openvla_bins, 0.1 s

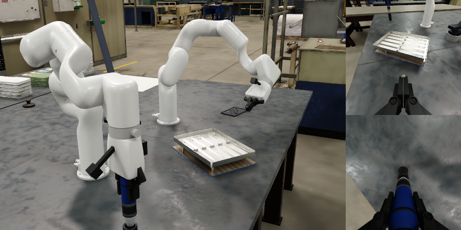R -114 187 923, 1 95 32, -68 -23 69, 38. L 371 -43 1743, -57 68 -47, -76 -20 62, 1. Camera 1432, -1 -95 -32

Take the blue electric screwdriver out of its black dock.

128 116 124 128 127 128 3 118 132 118 128 128 128 0
